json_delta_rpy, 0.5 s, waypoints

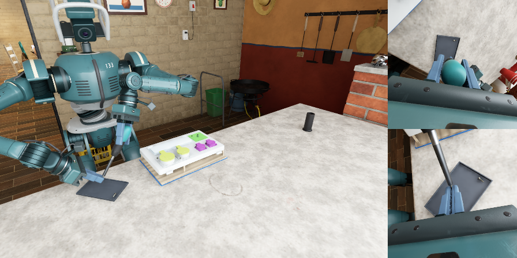R 464 -127 47, -1 70 -72, 100 -2 -4, 2. L 470 -27 164, 29 -36 -89, 58 -67 46, 34. Base. Camera 1163 -209 530, -74 51 -43, 57 82 -1

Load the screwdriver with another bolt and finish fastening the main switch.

{"right": {"position": {"x": 2.3, "y": 0.5, "z": 0.9}, "rotation": {"roll": 0.1, "pitch": -2.3, "yaw": 2.0}, "grip": 0.00}, "left": {"position": {"x": -5.6, "y": 0.9, "z": -2.2}, "rotation": {"roll": 10.9, "pitch": 26.5, "yaw": 46.0}, "grip": 0.00}, "base": {"forward": 0.1, "left": -0.2, "turn_left": 0.0}}
